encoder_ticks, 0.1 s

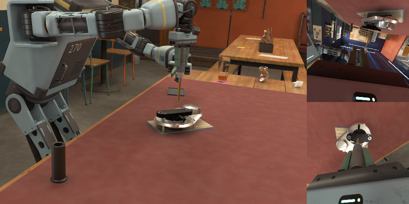R joints 119 13 -81 67 89 -101 84, 594 -75 279, 1 -1 -100, -51 -86 0, 31. L joints 63 52 -46 86 142 -68 90, 503 205 166, -1 -99 -17, 100 -1 0, 11. Torso joints 423. Base. Camera 907 -1447 532, -28 92 -29, 95 31 6
3406,2197,1131,2806,3058,897,3004,31,2765,2642,1522,3021,3665,1276,3075,11,423,0,0,2048

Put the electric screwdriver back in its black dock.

3402,2293,1151,2914,3072,872,3018,21,2765,2642,1522,3021,3665,1275,3075,11,423,0,0,2048
